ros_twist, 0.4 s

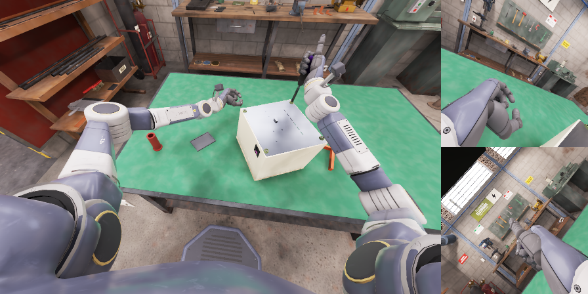R 719 -192 1142, 71 70 13, 67 -72 18, 0, tips 65 95 80, 22 35 63, 6 31 58, -11 28 52, -28 41 70. L 713 -21 933, 26 -89 -38, -97 -25 -8, 6, tips 18 -32 106, 18 -62 108, 6 -43 74, -10 -40 66, -21 -39 59. Base. Camera 107 9 1382, 57 7 -82, 13 -99 0

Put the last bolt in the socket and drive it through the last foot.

right_twist: {linear: {x: 0.001, y: -0.008, z: 0.001}, angular: {x: 0.00, y: 0.00, z: 0.00}}
right_gripper: {position: 0.000}
right_thumb: {thumb_x: 0.000, thumb_y: 0.000, thumb_z: 0.000}
right_index: {index_x: 0.000, index_y: 0.000, index_z: 0.000}
right_middle: {middle_x: 0.000, middle_y: 0.000, middle_z: 0.000}
right_ring: {ring_x: 0.000, ring_y: 0.000, ring_z: 0.000}
right_little: {little_x: 0.000, little_y: 0.000, little_z: 0.000}
left_twist: {linear: {x: 0.000, y: 0.000, z: 0.000}, angular: {x: 0.00, y: 0.00, z: 0.00}}
left_gripper: {position: 0.006}
left_thumb: {thumb_x: 0.000, thumb_y: 0.000, thumb_z: 0.000}
left_index: {index_x: 0.000, index_y: 0.000, index_z: 0.000}
left_middle: {middle_x: 0.000, middle_y: 0.000, middle_z: 0.000}
left_ring: {ring_x: 0.000, ring_y: 0.000, ring_z: 0.000}
left_little: {little_x: 0.000, little_y: 0.000, little_z: 0.000}
cmd_vel: {linear: {x: 0.000, y: 0.000}, angular: {z: 0.000}}
